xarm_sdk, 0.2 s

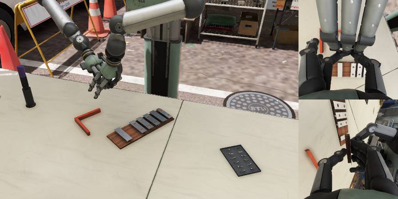R 522 -107 170, 47 67 -57, 33 46 82, 6, tips 0 -11 144, 23 11 146, 0 13 146, -23 13 146. L 535 -81 171, -19 -29 -94, -83 56 0, 0, tips 0 13 143, 23 -79 145, 0 -2 141, -23 -78 145. Base. Camera 1494 392 808, -80 -24 -56, -29 96 1
right.set_servo_cartesian([522.4, -107.0, 170.2, 124.9, -0.2, 144.6])
right.set_gripper_position(40)
right.move_thumb(0.0, -11.1, 143.7)
right.move_index(23.0, 11.3, 146.0)
right.move_middle(0.0, 12.6, 146.1)
right.move_ring(-23.0, 12.6, 146.4)
left.set_servo_cartesian([535.3, -80.7, 171.0, -179.8, -20.3, -124.3])
left.set_gripper_position(0)
left.move_thumb(0.0, 13.5, 142.6)
left.move_index(23.0, -78.9, 145.0)
left.move_middle(0.0, -1.5, 140.9)
left.move_ring(-23.0, -77.7, 144.8)
base.move(0.0, 0.0, 0.0)

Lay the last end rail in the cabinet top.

right.set_servo_cartesian([521.7, -104.6, 169.2, 125.0, -0.2, 144.7])
right.set_gripper_position(0)
right.move_thumb(0.0, -2.3, 139.9)
right.move_index(23.0, 8.6, 145.5)
right.move_middle(0.0, 7.0, 144.2)
right.move_ring(-23.0, 7.6, 144.2)
left.set_servo_cartesian([534.9, -83.5, 172.1, -179.7, -20.5, -124.3])
left.move_thumb(0.0, 6.8, 140.6)
left.move_index(23.0, -78.0, 144.9)
left.move_middle(0.0, 3.0, 140.4)
left.move_ring(-23.0, -78.2, 144.7)
base.move(0.0, -0.2, 0.0)
